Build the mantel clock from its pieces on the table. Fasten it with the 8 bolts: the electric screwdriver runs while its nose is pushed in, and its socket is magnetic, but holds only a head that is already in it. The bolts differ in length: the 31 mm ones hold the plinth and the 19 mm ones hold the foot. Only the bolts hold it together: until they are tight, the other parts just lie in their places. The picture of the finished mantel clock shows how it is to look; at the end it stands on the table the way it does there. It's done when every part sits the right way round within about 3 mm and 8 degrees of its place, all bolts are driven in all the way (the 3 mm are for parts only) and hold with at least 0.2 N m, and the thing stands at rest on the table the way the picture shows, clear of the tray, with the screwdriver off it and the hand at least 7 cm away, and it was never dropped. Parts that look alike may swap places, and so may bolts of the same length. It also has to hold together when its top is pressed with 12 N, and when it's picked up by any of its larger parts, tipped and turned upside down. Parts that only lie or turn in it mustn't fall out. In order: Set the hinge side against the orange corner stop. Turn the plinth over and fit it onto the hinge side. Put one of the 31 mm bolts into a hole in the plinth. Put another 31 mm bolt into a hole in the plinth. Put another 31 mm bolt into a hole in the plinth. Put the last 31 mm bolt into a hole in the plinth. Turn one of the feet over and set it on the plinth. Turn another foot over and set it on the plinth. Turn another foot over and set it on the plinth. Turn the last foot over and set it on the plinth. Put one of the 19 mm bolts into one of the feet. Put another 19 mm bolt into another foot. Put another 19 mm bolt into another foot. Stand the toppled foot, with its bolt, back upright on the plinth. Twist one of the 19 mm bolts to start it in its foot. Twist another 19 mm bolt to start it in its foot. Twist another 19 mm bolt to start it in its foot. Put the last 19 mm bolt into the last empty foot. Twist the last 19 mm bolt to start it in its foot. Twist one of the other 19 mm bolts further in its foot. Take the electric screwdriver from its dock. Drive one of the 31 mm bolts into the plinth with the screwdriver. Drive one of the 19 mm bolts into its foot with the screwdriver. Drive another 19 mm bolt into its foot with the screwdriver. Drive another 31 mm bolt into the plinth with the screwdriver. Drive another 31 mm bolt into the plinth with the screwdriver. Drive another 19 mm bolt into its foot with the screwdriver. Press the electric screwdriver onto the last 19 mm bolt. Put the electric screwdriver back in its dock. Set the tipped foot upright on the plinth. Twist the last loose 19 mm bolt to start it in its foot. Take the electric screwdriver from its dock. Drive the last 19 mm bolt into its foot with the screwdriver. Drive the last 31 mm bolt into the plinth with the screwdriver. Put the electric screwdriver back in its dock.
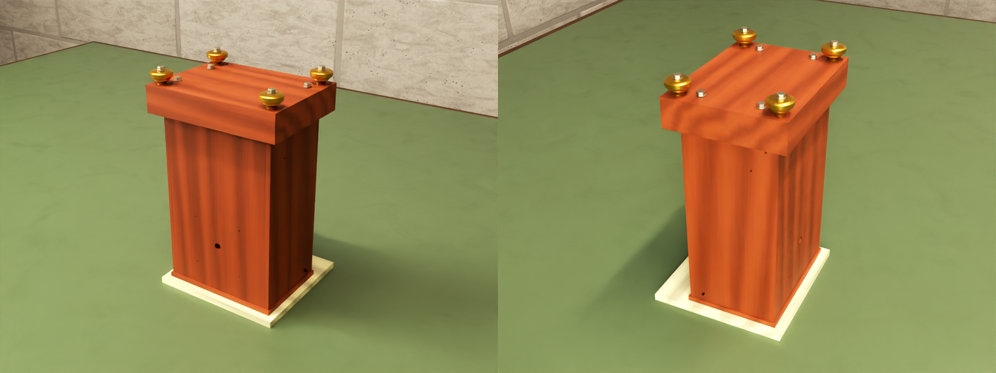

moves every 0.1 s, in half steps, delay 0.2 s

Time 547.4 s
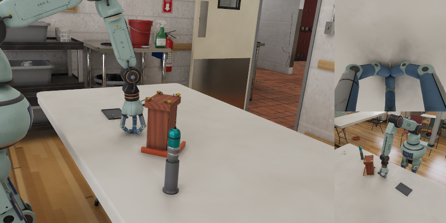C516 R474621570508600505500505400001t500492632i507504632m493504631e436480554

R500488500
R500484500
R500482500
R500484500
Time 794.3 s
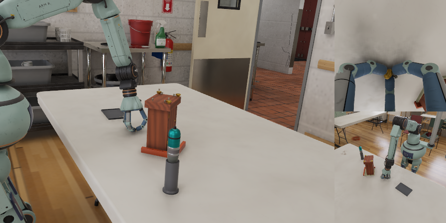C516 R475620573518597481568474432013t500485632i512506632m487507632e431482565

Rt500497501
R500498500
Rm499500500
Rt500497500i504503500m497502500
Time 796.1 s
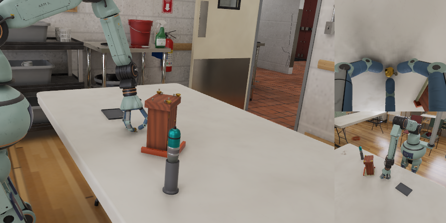C516 R475619573518597481568474432030t500477633i519511632m480511633e431480565

R500484500508500508500
R502486499513500514500
R502486499517500519500
R502488499519500518500
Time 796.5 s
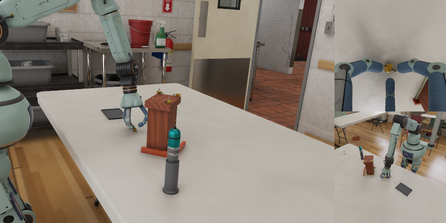C516 R475616573514598485569479431030t500477633i519511632m480511633e431477561

R502490499516500517500
R500494500513500514500
hold
hold
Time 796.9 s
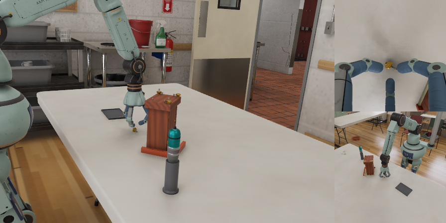C516 R475613574502600497571497429030t500477633i519511632m480511633e433476556

hold
hold
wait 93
R497502499500496500500t500512500i490495500m510494500
R494508496501486502500t500505497i495497497m506497496
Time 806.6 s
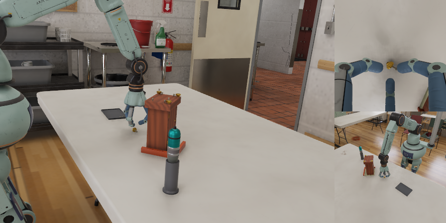C516 R475613574500600499571500429030t500477633i519511632m480511633e434476556

R496508495501484502500t500510493i487492491m514492490
R499504498t500515489i480488483m520489483
Rt500516491i481489485m519489486
Rt500510496i487493492m512493493
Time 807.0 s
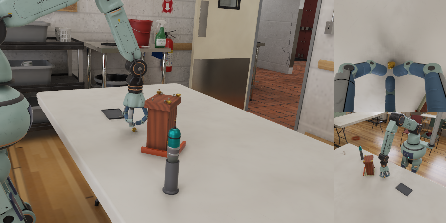C516 R474615573499600500576500435002t500489627i507504625m493504625e434477555

R500500500t500510496i486493490m514493491
Ri487493491m513493491
Rt500508496i488494492m512494492
Rt500496504i504503504m496502504
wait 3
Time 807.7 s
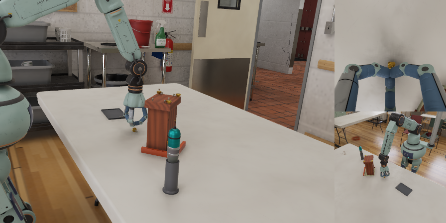C516 R474615573499600500576500435000t500491631i507503630m493504630e434477555

Rm499501501
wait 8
R502504499
R503512501502498499500
R503514501
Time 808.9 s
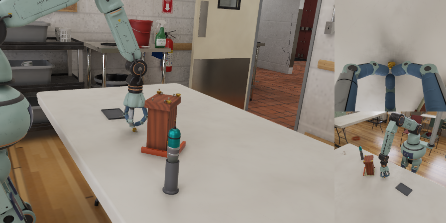C516 R474615573499600500576500435007t500489632i510506632m490506632e434477555

R502512499
R498508501
R496506502
R497502503
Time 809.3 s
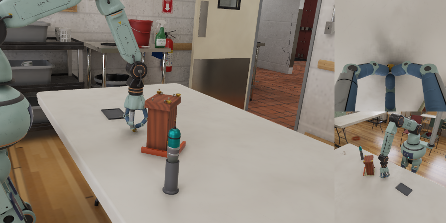C516 R474617573500600500577501436007t500489632i510506632m490506632e435479556

R497502503
R494502502
R494502502i500500501
R496500502
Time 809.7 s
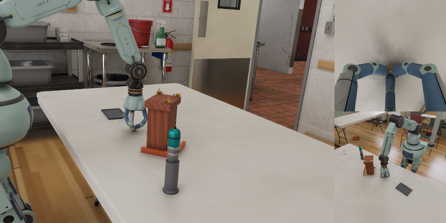C516 R474618574500600500577501436007t500488632i510506632m490506632e435479556

R496500502
R497502503
R497502503
R497500503i499501501
